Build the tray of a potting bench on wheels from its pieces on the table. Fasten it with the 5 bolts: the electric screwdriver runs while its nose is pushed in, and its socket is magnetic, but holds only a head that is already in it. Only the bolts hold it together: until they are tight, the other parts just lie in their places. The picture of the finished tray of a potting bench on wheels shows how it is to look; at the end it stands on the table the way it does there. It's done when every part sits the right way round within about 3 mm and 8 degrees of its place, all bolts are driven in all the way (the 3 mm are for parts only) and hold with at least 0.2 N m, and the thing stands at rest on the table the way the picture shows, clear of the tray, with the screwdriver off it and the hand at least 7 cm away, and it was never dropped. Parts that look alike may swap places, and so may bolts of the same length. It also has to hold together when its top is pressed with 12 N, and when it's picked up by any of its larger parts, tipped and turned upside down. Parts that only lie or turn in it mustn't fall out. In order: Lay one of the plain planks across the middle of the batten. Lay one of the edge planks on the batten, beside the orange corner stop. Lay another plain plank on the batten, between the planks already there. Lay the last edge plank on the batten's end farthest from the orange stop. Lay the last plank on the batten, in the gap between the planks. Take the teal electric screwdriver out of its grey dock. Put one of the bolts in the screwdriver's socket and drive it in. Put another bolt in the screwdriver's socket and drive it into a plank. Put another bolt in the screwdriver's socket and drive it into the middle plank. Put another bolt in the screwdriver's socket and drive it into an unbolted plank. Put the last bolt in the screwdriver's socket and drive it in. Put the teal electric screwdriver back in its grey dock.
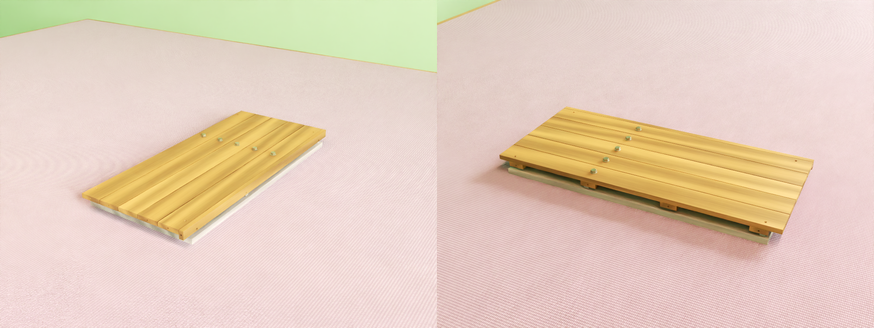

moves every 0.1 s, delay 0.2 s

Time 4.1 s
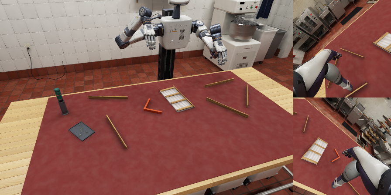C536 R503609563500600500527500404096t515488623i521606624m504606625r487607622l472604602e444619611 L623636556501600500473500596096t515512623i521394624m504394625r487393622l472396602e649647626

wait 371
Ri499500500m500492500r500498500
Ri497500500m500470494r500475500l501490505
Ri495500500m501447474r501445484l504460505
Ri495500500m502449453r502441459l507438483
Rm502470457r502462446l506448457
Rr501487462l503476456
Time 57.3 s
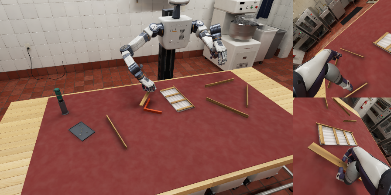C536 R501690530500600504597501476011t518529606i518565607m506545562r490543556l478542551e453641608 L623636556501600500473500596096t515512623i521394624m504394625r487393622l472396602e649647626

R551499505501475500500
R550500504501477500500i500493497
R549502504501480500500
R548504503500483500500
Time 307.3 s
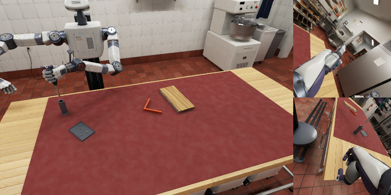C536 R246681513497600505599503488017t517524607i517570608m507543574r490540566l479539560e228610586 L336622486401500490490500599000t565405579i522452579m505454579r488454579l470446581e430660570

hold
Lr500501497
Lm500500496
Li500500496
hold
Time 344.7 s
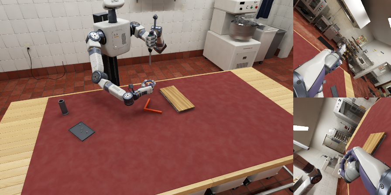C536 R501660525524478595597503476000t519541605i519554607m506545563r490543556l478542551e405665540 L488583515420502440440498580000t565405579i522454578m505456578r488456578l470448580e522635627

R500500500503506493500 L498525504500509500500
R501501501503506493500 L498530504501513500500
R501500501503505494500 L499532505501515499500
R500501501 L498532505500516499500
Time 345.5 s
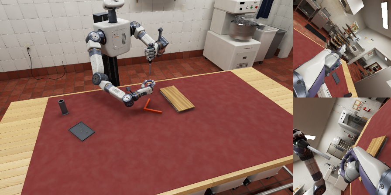C536 R501660525531468589593492465000t519541605i519554607m506545563r490543556l478542551e404671546 L486604519406502466466497594000t565405579i522454578m505456578r488456578l470448580e520646630

Rt500505497 L500513500
hold
L500502500
hold
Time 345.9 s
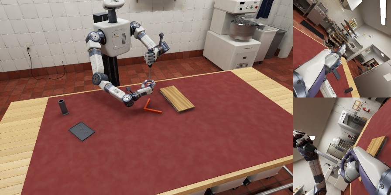C536 R502660525531468589593492465000t519541605i519554607m506545563r490543556l478542551e404671546 L486611520404502471471498596000t565405579i522454578m505456578r488456578l470448580e517650630

hold
hold
hold
hold
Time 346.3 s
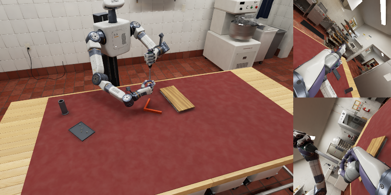C536 R501660525531468589593492465000t518541605i519554607m506545563r490543556l478542551e404671546 L486611520404502471471498596000t565405579i522454578m505456578r488456578l470448580e517650630

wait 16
R499499500501499499500
R499498500503499498500
R499497500503499498500
R500497500e504502504
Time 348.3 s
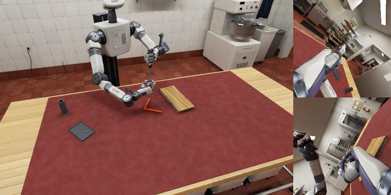C536 R501660525531468589593492465000t518541605i519554607m506545563r490543556l478542551e404671546 L486611520404502471471498596000t565405579i522454578m505456578r488456578l470448580e517650630

hold
R500498500
hold
R500498501
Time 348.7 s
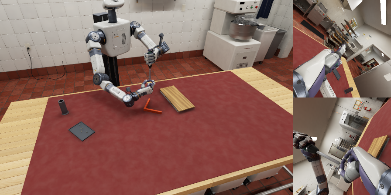C536 R501659525530465589593491465000t518541605i519554607m506545563r490543556l478542551e406672547 L486611520404502471471498596000t565405579i522454578m505456578r488456578l470448580e517650630

R501498501
R501498501
R501499501
R501500501 Lr500501497
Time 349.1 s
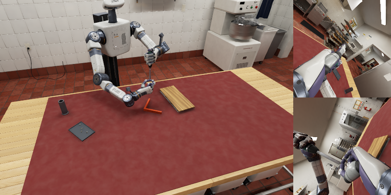C536 R501658525529465589593491466000t518541605i519554607m506545563r490543556l478542551e405672547 L486611520404503471471498596000t565405579i522454578m505456578r488456578l470448580e517650630

R501500501
R501500502499500501500
R501500501497500503500 Ll501501499
R500499500496500504500
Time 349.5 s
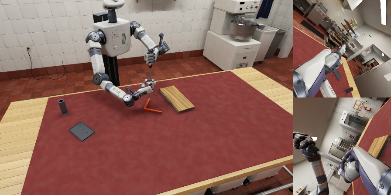C536 R502658525529465589593491466000t518541605i519554607m506545563r490543556l478542551e406672547 L486611520404503471471498596000t565405579i522454578m505456578r488457578l470448580e517650630

R498498499495500505500t501505497 Lm500500496
R498498498494500505500 Ll500501499
R498498498495500504500
R498498499496500503500
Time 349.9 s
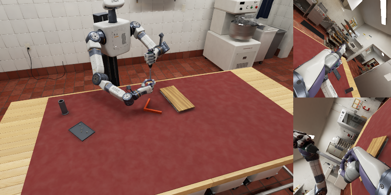C536 R502658525531470590594494466000t518541605i519554607m506545563r490543556l478542551e404671545 L486611520404503471471498596000t565405579i522454578m505456578r488457578l471448580e517650630

R499499500
R500501500
R500502500
R500503500
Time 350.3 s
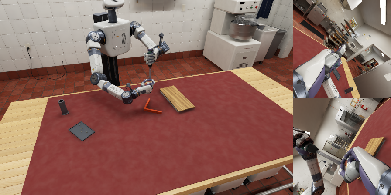C536 R501658525532477592594497466000t518541605i519554608m506545563r490543556l478542551e402670544 L486611520404503471471498596000t565405579i522454578m505456578r488457578l471448580e517650630

R499503500
hold
hold
hold
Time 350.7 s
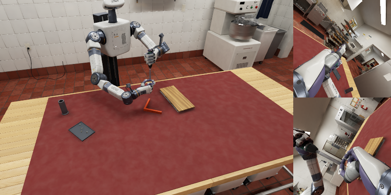C536 R501659525532477592594497466000t518541606i519554607m506545563r490543556l478542551e402670544 L486611520404502471471498596000t565405579i522454578m505456578r488457578l471448580e517650630

hold
hold
R500500500
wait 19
L500499500501500499500
hold
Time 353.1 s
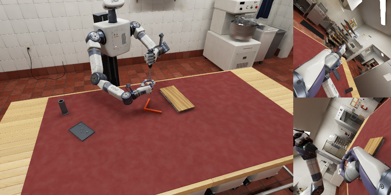C536 R501659525532477592594497466000t519541606i519554607m506545563r490543556l478542551e402670544 L486611520404502471471498596000t565405579i522454578m505456578r488457578l471448580e517650630

R500501500t500503498i500498499
Rt500501500i500499500
R499502499t500498500i500502500
R498503496t500496500i500504500
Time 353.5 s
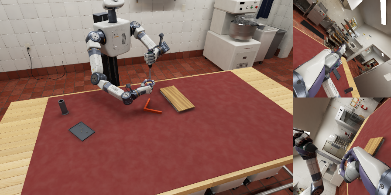C536 R501659525532477592594497466000t519541606i519554608m506545563r490543556l478542551e402670544 L486611520404503471471498596000t565405579i522454578m505456578r488457578l471448580e517650630

R497504492t500492500i499508500m500500502r500499501l500499501
R496504486t499493501m500499505r500499502 Ll500501499
R494505483499501500500m500498507r500498506l501498505 L502502501
R494506482497502501500m500499508r500499504l500499504 L507505502
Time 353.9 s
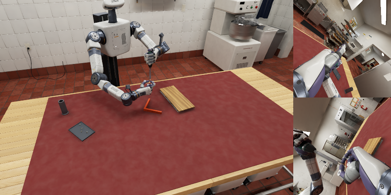C536 R500661523532477592594497466002t518535606i518560608m506545564r490543556l478542551e403669544 L486611520404503471471498596000t565405579i522454578m505456578r488457578l471449579e517650630

R496509484494503502500t500499500r500499506l501498506 L514511503500499500500
R499511485490505504500t500499500m500500502r500499505 L521516504500498500500
R501513488487507505500m500500502 L527522505500496500500
R502512490485509506500l500500502 L534528506500493499500
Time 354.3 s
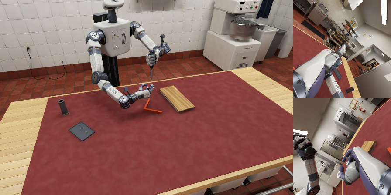C536 R499664516535482592593496463006t518532606i518562608m506543572r490541563l479539557e405666541 L489614520405502470470498595000t565405579i522454578m505456578r488457578l471449579e518650631

R503511492485509507500r500500501 L538532506500491499500
R503512494485509508500 L542535507499490500500
R504512495486509508500 L542537507499489500500
R505512495486508507500 L539539507500490500500e501516519
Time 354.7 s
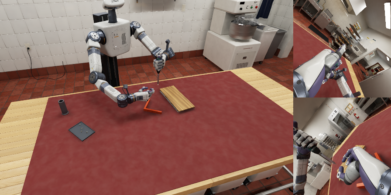C536 R500669512545501589589496455006t518532607i518562608m506543574r490540566l479539559e401665539 L501623522407503463463498593000t565405579i522454578m505456578r488457578l471449579e519656636

R505512494488508507500 L534539507500491499500
R504513494491506506500 L526535505500494499500
R503511494494504504500 L517530504500496500500
L507523502500498500500m500500496
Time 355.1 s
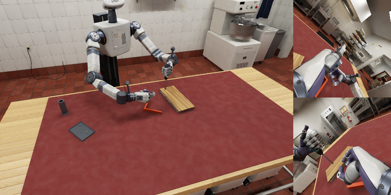C536 R502675509554524581583496445006t518532607i518562608m506543574r490540566l479539560e396665539 L518640524414502450450499586000t565405579i522454578m505456578r488457578l471449579e519662643

L502516501
L500507500
hold
hold
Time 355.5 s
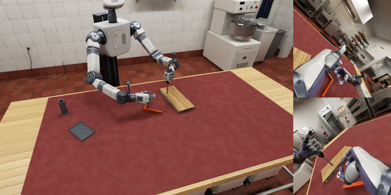C536 R503678508555528579582496443006t518532607i518562608m506543574r490540566l479539560e395665538 L521649525415501447447499585000t565405579i522454578m505457578r488457578l471449579e516666644

hold
hold
hold
hold
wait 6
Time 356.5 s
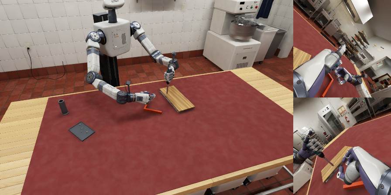C536 R503678508555528579582496443006t518532607i518562608m506543574r490540566l479539560e395665538 L521649525415502447447499585000t565405579i522454578m505457578r488457578l471449579e516666644

hold
hold
hold
hold
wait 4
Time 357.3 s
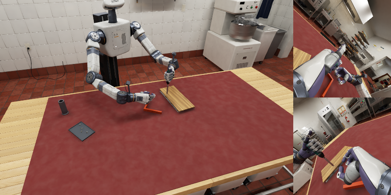C536 R503678508555528579582496443006t518532607i518562608m506543574r490540566l479539560e395665538 L521649525415502447447499585000t565405579i522454578m505457578r488457578l471449579e516666644

hold
hold
hold
hold
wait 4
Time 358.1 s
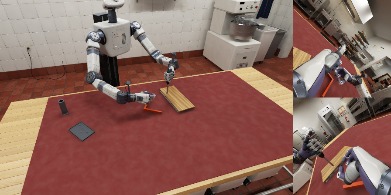C536 R503678508555528579582496443006t518532607i518562608m506543574r490540566l479539560e395665538 L521649525415502447447499585000t565405579i522454578m505457578r488457578l471449579e516666644

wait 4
L500501500
L500503499
L500504499
L501503500
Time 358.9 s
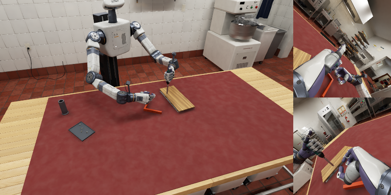C536 R503678508555528579582496443006t518532607i518562608m506543574r490540566l479539560e395665538 L521649525415502447447499585000t565405579i522454578m505457577r488457578l471449579e516666644

hold
L500501500
L500501500
hold
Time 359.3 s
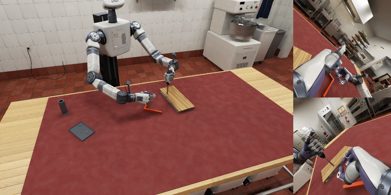C536 R503678508555528579582496443006t518532607i518562608m506543574r490540566l479539560e395665538 L521650524415502448447499585000t565405579i522454578m505457577r488457578l471449579e516666644

L500501500
Lr500500497
hold
hold
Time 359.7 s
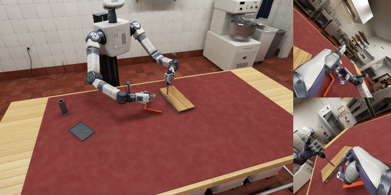C536 R503678508555528579582496443006t518532607i518562608m506543574r490540566l479539560e395665538 L521651524415502448447499585000t565405579i522454578m505457577r488457578l471449579e516667644

hold
hold
Li500500496
hold
hold
hold
Ll500501499
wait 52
R498501499t500501500i500499500 L499500500
R493502496499501501500t500503499i500497499m500500499r500500499l500500499e492498497 L499502500
R486503493499502501500t500505498i501495498m500500497r500500497l501500497 L499505500
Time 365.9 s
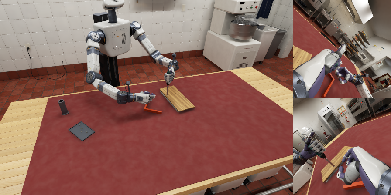C536 R503678508555528579582496443006t518532607i518562608m506543574r490540566l479539560e395665538 L521651524415501448447499585000t565405579i522455578m505457577r488457577l471450579e516667644

R478502489498503501500t500505498i501495498 L500506500
R472502485497504502500m500500497r500500497l501501497 L500506500
R464502479495505503500t500502499m500500497r500500497l501500497 L500508501
R459503476495507505500t500497502i500503502m500500502r500500502l500500503 L500510500501500500500
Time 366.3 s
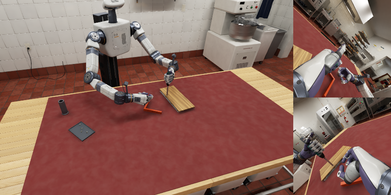C536 R498679506557529577581496442000t518536605i519558606m506543571r490540564l479539557e391665538 L521652524415502448448499585000t565405579i522455578m505457577r488457577l471450579e515667644

R456504475494509506500i499503502m500501504r500500504 L501509500
R455504475493510507500e455488498
R455505476492510508500m500500502
R455505476492511508500 Lm500500495
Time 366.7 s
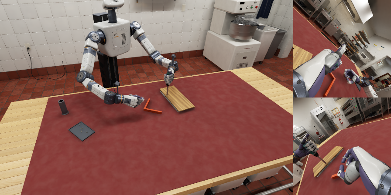C536 R483680497562538569575497435001t518535606i519559608m506543572r490540564l479539558e377663537 L521654524415503448448499585000t566405579i522455578m505457577r488457577l471450579e515667644

R456505477492512509500 L502507500
R456503477493513510500
R458502478493512510500 L502507501
R459503479493512510500
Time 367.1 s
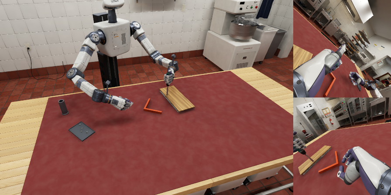C536 R465682487566552554565497424003t518534607i518560608m507543574r490540566l479539559e360657537 L521654524415503448448499585000t566405579i522455578m505457577r488457577l471450579e515667644

R459503479493512511500e467467501 L502507500
R459501478494513512500
R460501477495513512500
R460503478495513512500 L502507500
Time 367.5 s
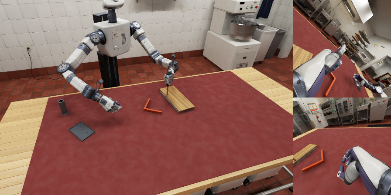C536 R448684479566566538552497415003t518534607i518560608m507543574r490540566l479539559e345647538 L521654524415503448448499585000t566405579i522455578m505457577r488457577l471450579e515667644

R460504477495512512500
R459504477496512512500 L502507499
R459503478497512512500
R458503480497512512500
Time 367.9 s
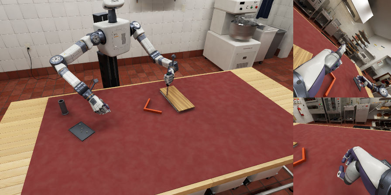C536 R432685469559578521536498407003t518534607i518560608m507543574r490540566l479539559e337633539 L521654524415503448448499585000t566405579i522455578m505457577r488457577l471450579e515667644

R457503480498512512500
R457504479498512511500 L501507501
R456506475499511511500
R456509473499510510500
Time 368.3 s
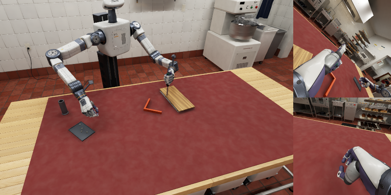C536 R415686461549587510521499402003t518534607i518560608m507543574r490540566l479539559e333623539 L521654524415503448448499585000t566405579i522455578m505457577r488457577l471450579e515667643

R456512472499508508500 L502507500
R459518476500506507500
R469524482500504505500
R481528489500503503500 L502507500
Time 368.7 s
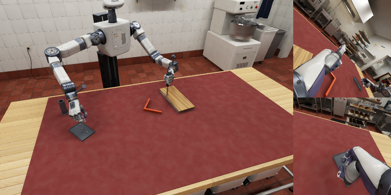C536 R399688452539592503509500400003t518534607i518560608m507543574r490540566l479539559e332621540 L521654524415503448448499585000t566405579i522455578m505457577r488457577l471450579e515667644

R492525495
R497520499
R501510500
hold
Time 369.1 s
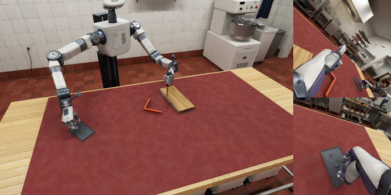C536 R387699446534594501504500400003t518534607i518560608m507543574r490540566l479539559e334627539 L521654524415503448448499585000t566405579i522455578m505457577r488457577l471450579e515667643

hold
L502507501
hold
hold
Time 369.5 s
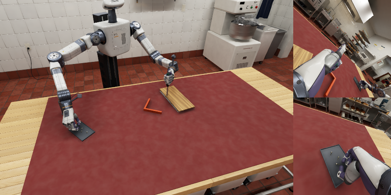C536 R387701446534594501503500400003t518534607i518560608m507543574r490540566l479539559e334629539 L521654524415503448448499585000t566405579i522455578m505457577r488457577l471450579e515667643

hold
hold
L502507500
hold
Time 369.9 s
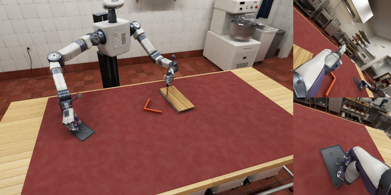C536 R387701446534594501503500400003t518534607i518560608m507543574r490540566l479539559e334629539 L521655524415503448448499585000t566405579i522455578m505457577r488457577l471450579e514667644

hold
hold
L501507500
hold
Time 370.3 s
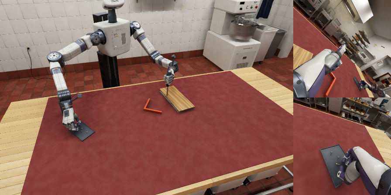C536 R387701446534594501503500400003t518534607i518560608m507543574r490540566l479539559e334629539 L521655524415503448448499585000t566405579i522455578m505457577r488457577l471450579e514667643

hold
hold
hold
hold
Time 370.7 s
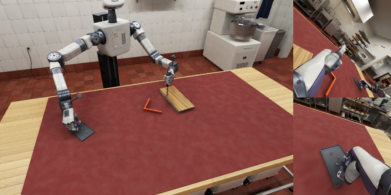C536 R387701446534594501503500400003t518534607i518560608m507543574r490540566l479539559e334629539 L521655524415503448448499585000t566405579i522455578m505457577r488457577l471450579e514667643

Lr500501497
L502506501
L502503501
L502501501r500500497
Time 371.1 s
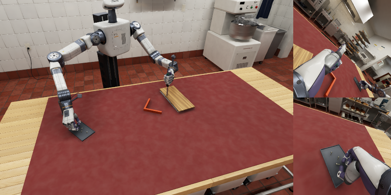C536 R387701446534594501503500400003t518534607i518560608m507543574r490540566l479539559e334629539 L521655524415503447447500585000t566405579i522454578m505457577r488457577l471450579e514667644

L502500500
L502499500
hold
hold
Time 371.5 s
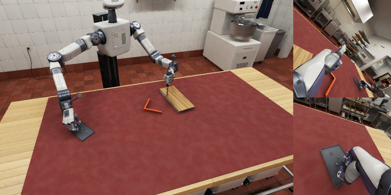C536 R387701446534594501503500400003t518534607i518560608m507543574r490540566l479539559e334629539 L521654524415503448448499585000t566405579i522455578m505457577r488458577l471450579e515667644

R500500500
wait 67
R501501500
R504502500
R507503500
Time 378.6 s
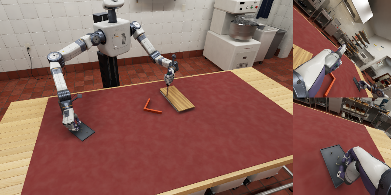C536 R387701446534594501503500400003t518534607i518560608m507543574r490540566l479539559e334629539 L521654524415502448448499585000t566405579i522455578m505457577r488458577l471450579e515667644

R508504500
R506505500
R503504499
R501504500
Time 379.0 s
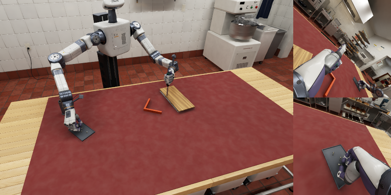C536 R389702446534594501503500400003t518534607i518560608m507543574r490540566l479539559e335630539 L521654524415502448448499585000t566405579i522455578m505457577r488458577l471450579e515667644

R500503500
R500503500
hold
hold
